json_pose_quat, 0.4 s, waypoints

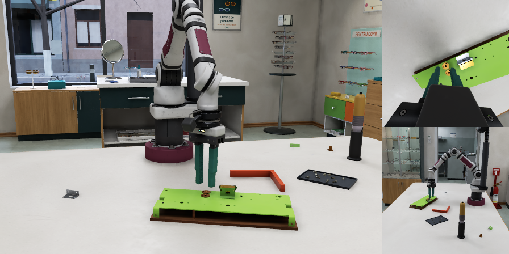R 435 14 61, 1 -1 -100, 77 63 0, 26. Camera 1318 -231 385, -95 22 -20, 23 97 1
{"arm": {"position": [0.435, 0.014, 0.061], "rotation": [0.007, 0.428, 0.904, -0.003], "gripper": 0.026}}

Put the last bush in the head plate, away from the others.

{"arm": {"position": [0.436, 0.014, 0.068], "rotation": [0.006, 0.429, 0.903, -0.003]}}
